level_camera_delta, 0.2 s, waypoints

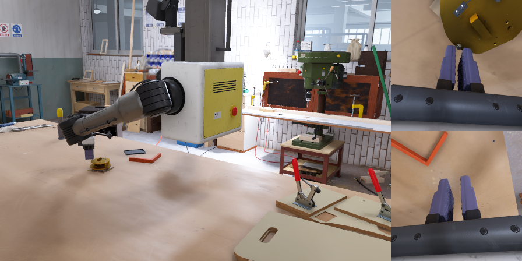R -169 296 1836, 4 100 -7, 83 0 56, 14. L -508 492 1586, 0 100 0, 27 0 -96, 8. Base. Camera 557, 0 22 98, 100 -1 0

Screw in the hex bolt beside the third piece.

R500500500 L502501496500459500501
